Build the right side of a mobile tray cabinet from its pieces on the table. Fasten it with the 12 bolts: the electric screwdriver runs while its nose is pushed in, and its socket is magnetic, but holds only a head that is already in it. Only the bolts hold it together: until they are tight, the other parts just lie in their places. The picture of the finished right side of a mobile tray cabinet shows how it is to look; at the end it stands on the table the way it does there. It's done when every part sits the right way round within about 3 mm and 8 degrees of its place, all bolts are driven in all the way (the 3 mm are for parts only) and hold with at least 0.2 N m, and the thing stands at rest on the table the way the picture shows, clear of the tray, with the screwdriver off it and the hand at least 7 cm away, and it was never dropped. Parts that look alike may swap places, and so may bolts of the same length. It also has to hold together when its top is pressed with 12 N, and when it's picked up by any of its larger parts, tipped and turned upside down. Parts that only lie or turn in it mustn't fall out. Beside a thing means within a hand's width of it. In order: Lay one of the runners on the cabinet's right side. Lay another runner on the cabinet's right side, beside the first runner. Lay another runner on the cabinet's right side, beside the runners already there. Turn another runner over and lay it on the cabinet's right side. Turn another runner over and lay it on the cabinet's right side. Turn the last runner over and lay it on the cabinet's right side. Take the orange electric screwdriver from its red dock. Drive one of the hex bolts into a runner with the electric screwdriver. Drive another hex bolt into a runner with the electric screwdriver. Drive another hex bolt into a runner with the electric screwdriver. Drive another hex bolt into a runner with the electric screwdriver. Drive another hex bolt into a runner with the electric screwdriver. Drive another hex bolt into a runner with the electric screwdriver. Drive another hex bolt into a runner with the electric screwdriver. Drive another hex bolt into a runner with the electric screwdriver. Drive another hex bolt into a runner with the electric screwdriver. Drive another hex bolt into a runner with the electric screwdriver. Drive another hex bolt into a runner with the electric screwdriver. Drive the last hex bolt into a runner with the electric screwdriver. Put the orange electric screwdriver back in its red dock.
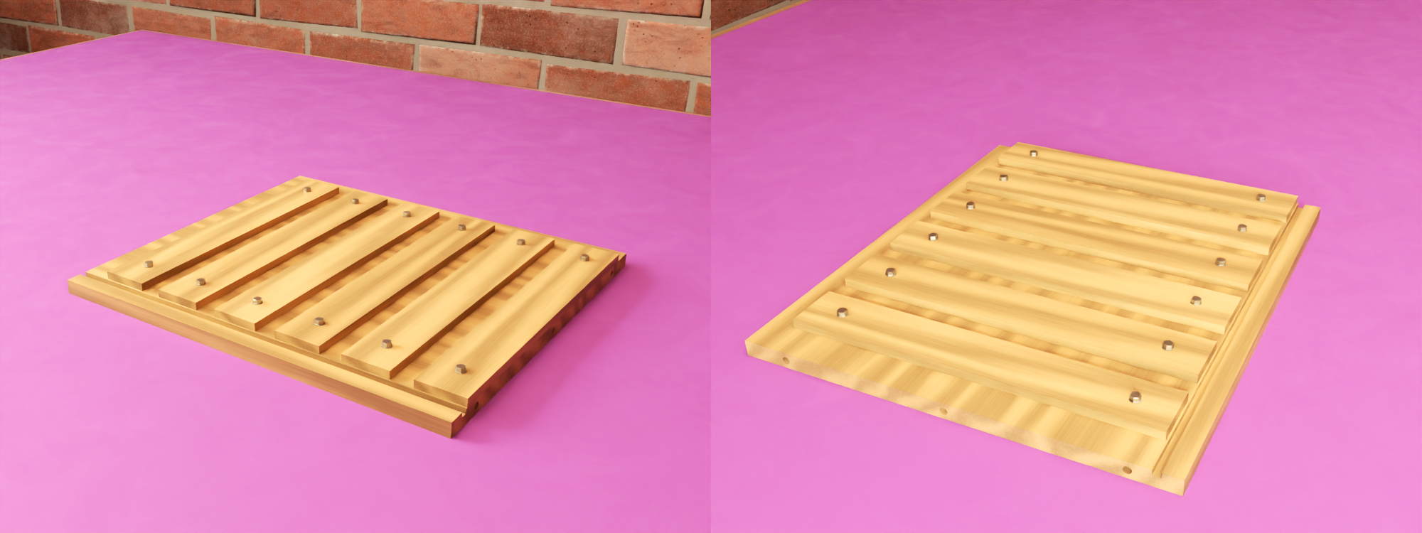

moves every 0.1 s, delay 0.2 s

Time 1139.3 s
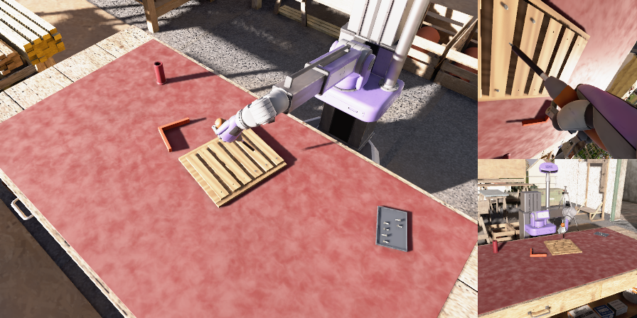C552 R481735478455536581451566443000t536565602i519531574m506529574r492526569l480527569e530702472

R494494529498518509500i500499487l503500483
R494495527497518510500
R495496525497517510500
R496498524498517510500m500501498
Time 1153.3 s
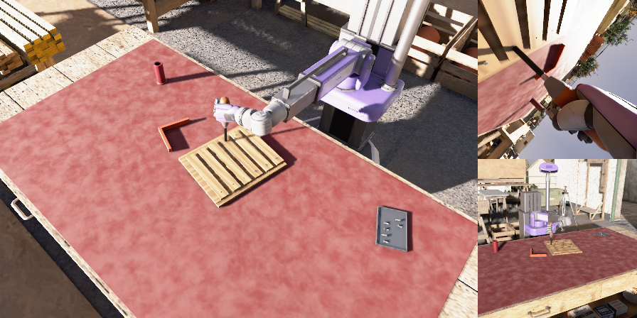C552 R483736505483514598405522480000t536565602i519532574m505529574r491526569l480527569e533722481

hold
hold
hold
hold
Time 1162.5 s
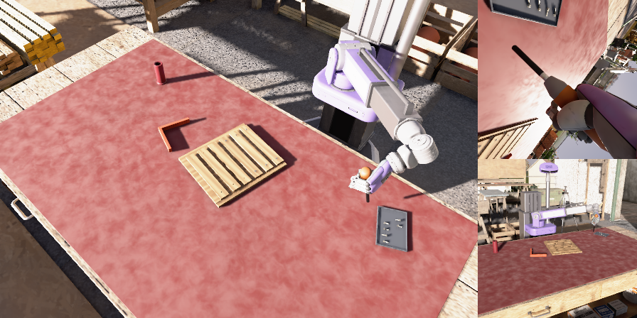C552 R587735412414533539478545413000t536565602i519531574m505529574r492526569l480527569e632707441

R541503468500490501500
R538506472500491501500
R532507477499492500500
R521508484499495500500
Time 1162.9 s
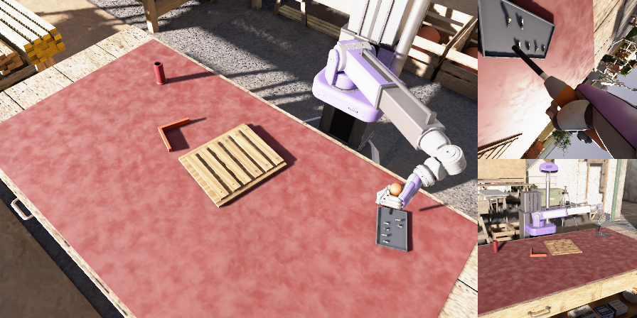C552 R602736400409531529487545412000t537565602i519531574m505529574r492526569l480527569e643709435

R510506492500497499500i500499488
hold
hold
hold
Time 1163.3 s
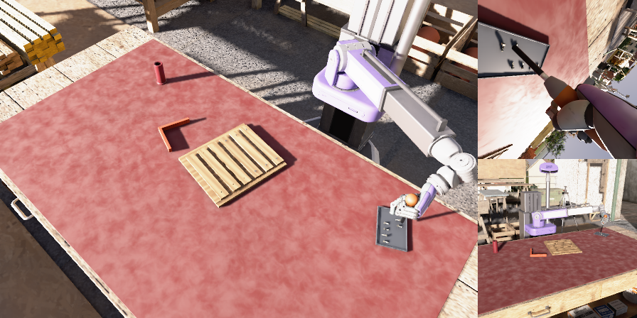C552 R610739394407530523493545411000t536565602i519531574m505529574r492526569l480527569e651712431

hold
Rl504500483
hold
hold
Rl503500484
hold
hold
Ri501499488
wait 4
Rl502500484
Rm500501498
Rr500502482
Rl503500484
Rm500500498
R500498502499500500500
R499496502499500501500
R499495504498500504500
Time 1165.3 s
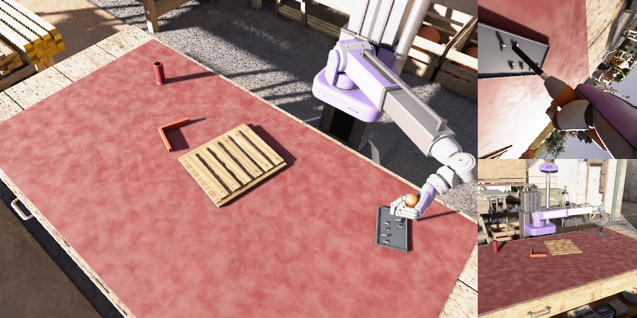C552 R610739394407530522493545411000t536565602i519531574m505529574r492526569l480527569e651712431

R499493506496500507500
R500492509494500511500
R500490511493500513500
R501491512493500515500
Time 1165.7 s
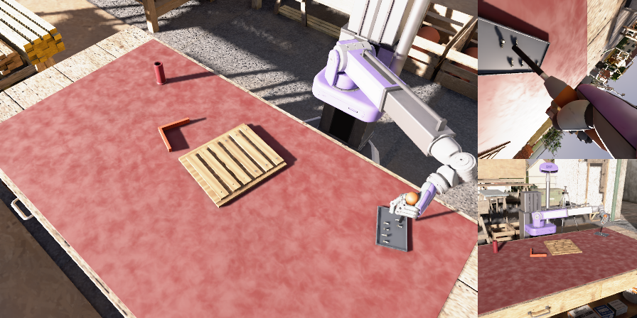C552 R609738395406526522491542410000t536565602i519531574m505529574r492526569l480527569e652714433

R502493512493501515500
R503495511494501514500m500499498
R503496510494501512500r499503483
R501499507496500508500
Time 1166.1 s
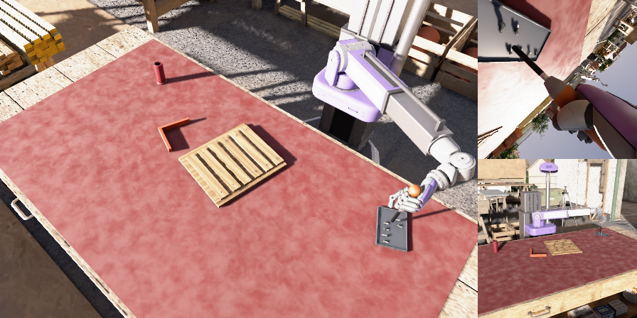C552 R609734399402509520483531406000t536565602i519531574m505529574r492526569l480527569e656720439

R499501503
R498501501i501500488
R497500500
Rm500500498r500503483
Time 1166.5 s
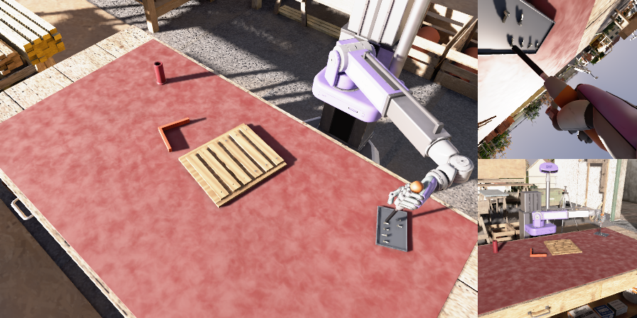C552 R610734402402498520480523405000t536565602i519531574m505529574r491526569l480527569e657727442

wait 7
Ri501499488
R500500501
R501501501l504501484
R500501501
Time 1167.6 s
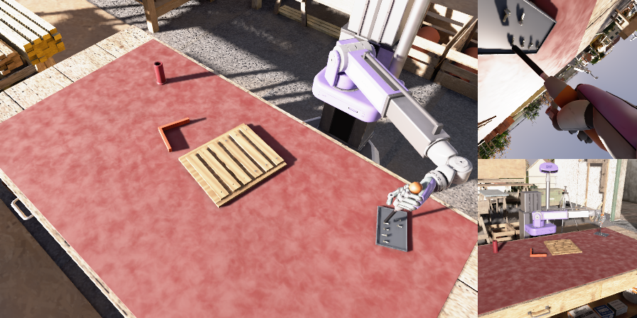C552 R609734401402498520480523405000t536565602i519531573m505529574r492526569l480527569e657727442

R499501500
Rl503500484
R499500500m500501498
Rl502500484
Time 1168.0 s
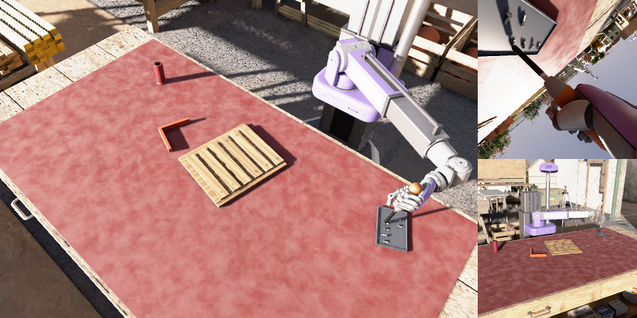C552 R610735401402498520480523405000t536565602i519531573m505529574r492526569l480527569e657728442

R498499500
hold
R499499501
hold
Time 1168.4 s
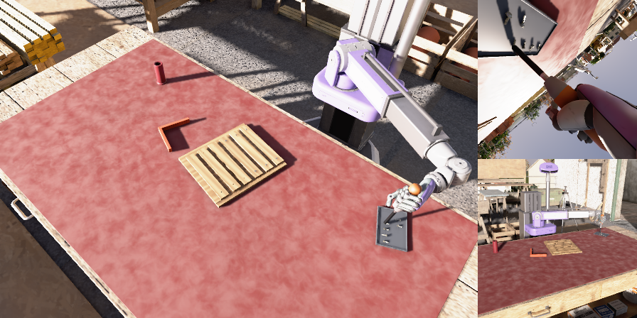C552 R609736401402498520480523405000t536565602i519531573m505529574r492526569l480527569e657728441

Rt497505497m500500498
hold
Rl503500484
R500499501500500500500
hold
Rm500499498
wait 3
R500498501500498500500
R500499502500494500500
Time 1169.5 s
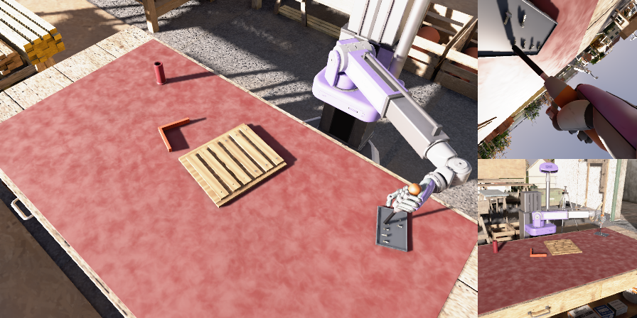C552 R609736401402498520480523405000t536565602i519531573m505529574r492526569l480527569e657728441

R500499503500491500500
R500498503500489499500
R502498503500490499500
R504499503
